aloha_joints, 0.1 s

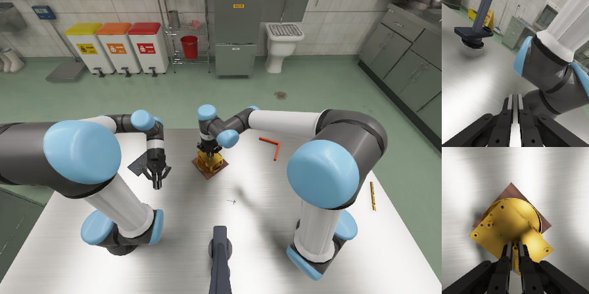R joints 39 20 102 121 90 45, 426 46 111, -1 0 -100, -11 -99 0, 9. L joints -1 5 122 61 85 35, 235 269 164, -91 -11 -40, -32 81 49, 6. Camera -86 -1 856, 60 -1 -80, -2 -100 0
[-0.023, 0.092, 2.127, 1.059, 1.481, 0.603, 0.07, 0.674, 0.357, 1.774, 2.117, 1.565, 0.782, 0.11]

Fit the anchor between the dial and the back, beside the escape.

[0.114, 0.028, 2.163, 1.171, 1.531, 0.814, 0.10, 0.674, 0.358, 1.774, 2.117, 1.566, 0.782, 0.00]
